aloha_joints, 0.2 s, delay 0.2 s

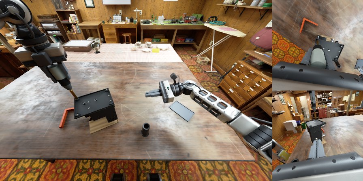R joints 35 40 -46 89 -53 61 -88, 440 -61 203, -4 98 -21, 99 6 10, 2. L joints 115 63 -102 105 -77 97 67, 414 303 336, 0 1 -100, 42 -91 -1, 37. Torso joints 450. Base. Head 0 46. Camera 119 -1 564, 70 0 -72, 0 -100 0
[2.002, 1.096, -1.775, 1.838, -1.343, 1.697, 1.171, 0.34, 0.608, 0.699, -0.797, 1.547, -0.924, 1.069, -1.543, 0.02, 0.450, 0.000, 0.000, 0.000, 0.000, 0.801]

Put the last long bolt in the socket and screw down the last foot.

[1.988, 1.099, -1.783, 1.838, -1.346, 1.683, 1.165, 0.24, 0.598, 0.619, -0.826, 1.584, -0.931, 0.934, -1.420, 0.00, 0.449, 0.000, 0.000, 0.000, 0.000, 0.801]
